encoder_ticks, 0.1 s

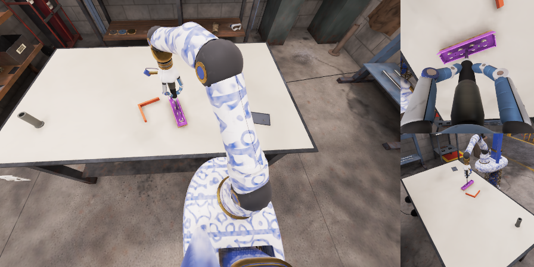R joints -23 37 9 75 -8 69 67, 539 255 166, 1 -4 -100, 84 -54 3, 23, tips 0 -20 146, 16 9 146, -17 9 147. Torso joints 454. Base. Camera 6 148 700, 48 -2 -88, -5 -100 0
1782,2467,2152,2904,1955,2834,2805,23,0,-20,146,16,9,146,-17,9,147,454,0,0,2048

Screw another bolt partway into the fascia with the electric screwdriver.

1781,2466,2151,2904,1954,2836,2807,8,-2,3,134,-6,-2,133,11,-12,125,454,0,0,2048
